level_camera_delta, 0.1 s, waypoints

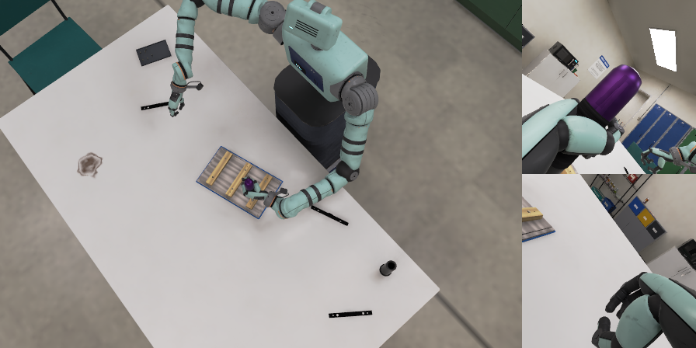R -427 1782 940, 0 100 0, -58 0 -82, 3, tips 15 28 90, 15 51 92, 6 37 62. L -140 1722 624, -41 -11 90, 90 12 42, 0, tips 31 -54 86, 16 -28 62, 5 -27 61. Base. Camera 1909, -4 94 34, 100 5 0

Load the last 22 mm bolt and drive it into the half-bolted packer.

R500500499501500501499t500501500i500500500m500500500 L500503499500500500500t498490494i501489482m499490486 B500500500
